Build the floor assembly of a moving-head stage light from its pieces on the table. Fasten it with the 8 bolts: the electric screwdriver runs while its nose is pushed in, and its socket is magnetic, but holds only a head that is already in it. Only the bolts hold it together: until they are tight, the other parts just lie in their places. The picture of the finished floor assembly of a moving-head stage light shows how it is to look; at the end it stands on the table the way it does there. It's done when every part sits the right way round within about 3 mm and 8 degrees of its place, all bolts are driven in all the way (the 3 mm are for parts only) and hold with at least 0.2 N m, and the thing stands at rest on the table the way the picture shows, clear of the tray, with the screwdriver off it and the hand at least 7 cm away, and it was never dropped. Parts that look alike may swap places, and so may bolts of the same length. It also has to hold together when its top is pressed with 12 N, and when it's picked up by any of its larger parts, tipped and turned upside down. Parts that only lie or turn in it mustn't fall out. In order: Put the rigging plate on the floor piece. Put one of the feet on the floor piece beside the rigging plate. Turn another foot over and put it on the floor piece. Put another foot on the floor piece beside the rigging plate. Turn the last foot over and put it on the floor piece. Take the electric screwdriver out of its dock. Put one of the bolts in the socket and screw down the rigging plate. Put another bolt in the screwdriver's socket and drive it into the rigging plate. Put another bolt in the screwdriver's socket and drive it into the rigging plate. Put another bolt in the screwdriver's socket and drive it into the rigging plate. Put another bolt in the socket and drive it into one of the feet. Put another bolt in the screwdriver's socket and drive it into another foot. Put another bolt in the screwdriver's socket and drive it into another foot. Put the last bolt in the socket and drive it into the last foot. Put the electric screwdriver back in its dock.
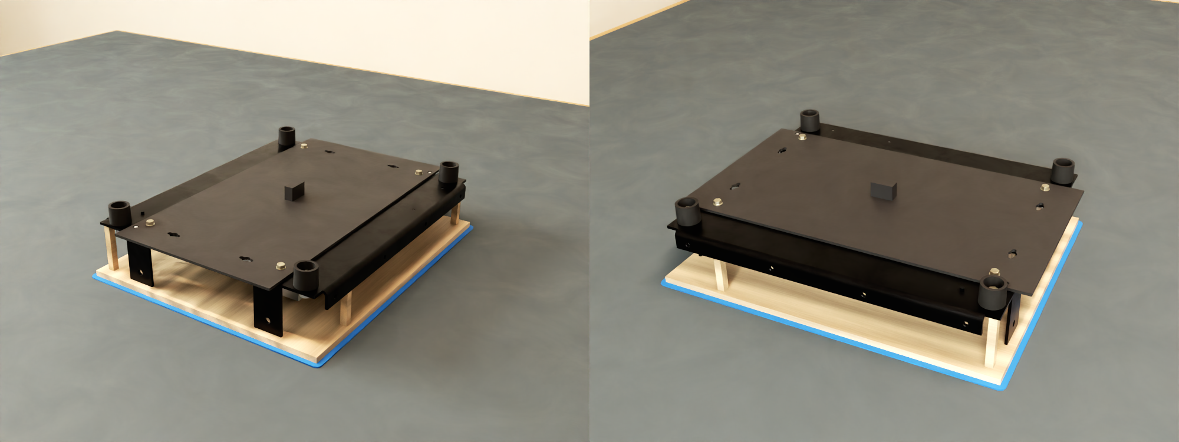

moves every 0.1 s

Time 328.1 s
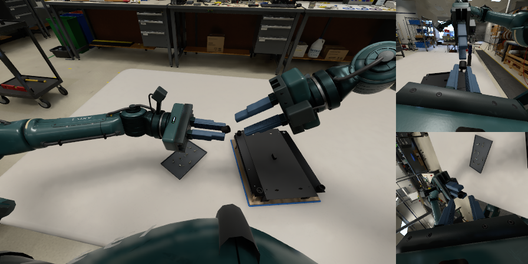C545 R522560315420560508558580488034e621517260 L515566316598500482482517403016e390557299 E510545

R495504500 L500501499485500503500e500492503
R497503500 L501501499487500502500
R498503500 L501501500490500502500
hold
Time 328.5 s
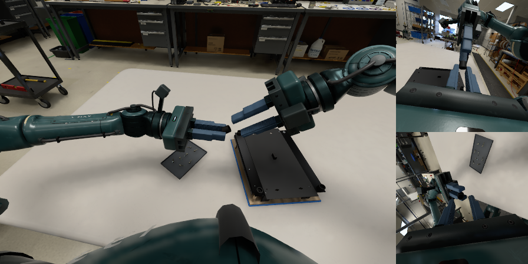C545 R520561315420559508558580488034e620516262 L515566316598500482482499402016e391554300 E510545

L500500500
hold
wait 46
R498500501
R494502503
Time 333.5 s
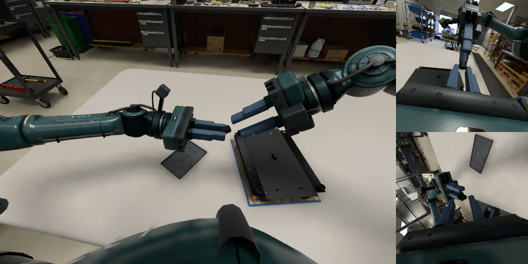C545 R520561315420559508558580488034e620516262 L515566315598500482482499402016e391554300 E510545

R492504503
R492504503
R493505502
R494505501
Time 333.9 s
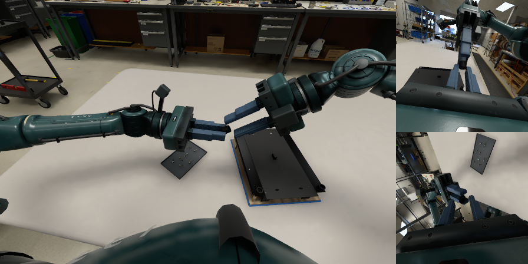C545 R517562316420560508558580488034e618516265 L515566315598500482482499402016e391554300 E510545

R495504501
hold
hold
R501500499500500501475
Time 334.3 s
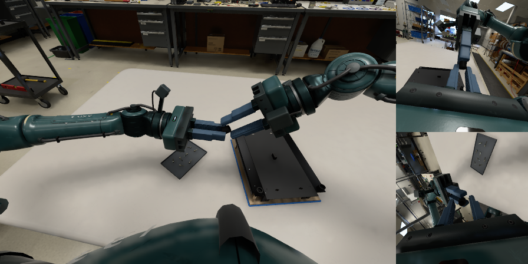C545 R515564316420559508558580488034e617516267 L515566315598500482482499402016e391554300 E510545

hold
R500500500
hold
hold
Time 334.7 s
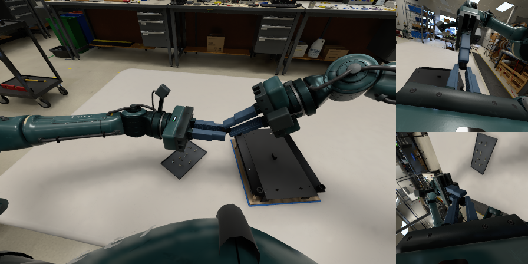C545 R515564316420559508558581488016e617517266 L515566315598500482482499402016e391554300 E510545

hold
hold
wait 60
L500500500500501500515
L500500500500501500514
